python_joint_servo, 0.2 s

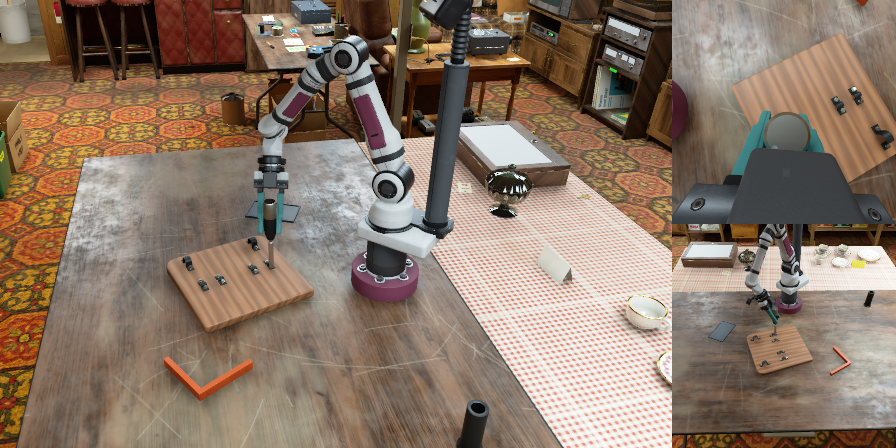R joints 83 19 125 -129 -64 60, 142 -252 146, 43 25 -87, 50 -86 0, 32. Camera 1142 506 932, -74 -42 -52, -51 86 3
arm.servo_j([1.448, 0.323, 2.179, -2.245, -1.113, 1.044])
arm.gripper.move(0.032)

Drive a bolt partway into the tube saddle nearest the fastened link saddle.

arm.servo_j([1.446, 0.327, 2.182, -2.246, -1.102, 1.037])
arm.gripper.move(0.000)
